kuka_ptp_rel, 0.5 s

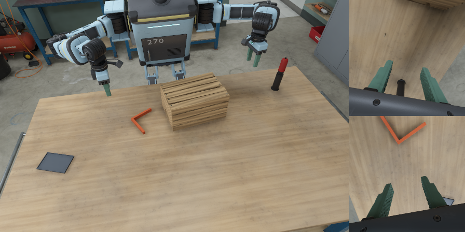R joints 112 57 -72 107 93 -105 -50, 480 -309 265, 0 0 -100, 99 16 0, 52. L joints 112 80 -71 117 96 -104 -44, 399 420 266, 0 0 -100, -99 -16 0, 52. Torso joints 420. Base. Camera 1331 -89 931, -68 7 -73, 14 99 -4

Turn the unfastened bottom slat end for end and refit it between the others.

R: PTP_REL {A1 -0.02, A2 0.06, A3 0.01, A4 0.01, A5 0.00, A6 0.03, A7 -0.05}
L: PTP_REL {A1 0.02, A2 -0.03, A3 0.01, A4 0.05, A5 0.01, A6 -0.03, A7 0.08}
SET_base({forward 0.0, left 40.9, turn_left 0.01})
